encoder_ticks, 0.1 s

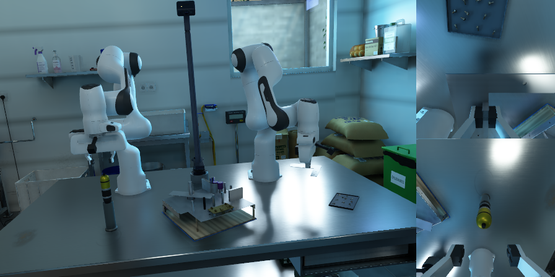R joints -3 -20 -2 148 0 52 -4, 471 -392 282, 1 1 -100, -1 -100 -1, 58. L joints -44 -18 32 165 17 32 -151, 391 458 165, -1 1 -100, 84 -54 -1, 7. Camera 1630 -83 572, -98 9 -20, 10 99 -6
2016,1822,2028,3727,2044,2643,2003,58,1547,1840,2409,3925,2241,2414,328,7

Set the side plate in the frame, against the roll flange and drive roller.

2015,1821,2029,3728,2040,2642,2002,58,1613,1849,2441,3909,2262,2417,353,0
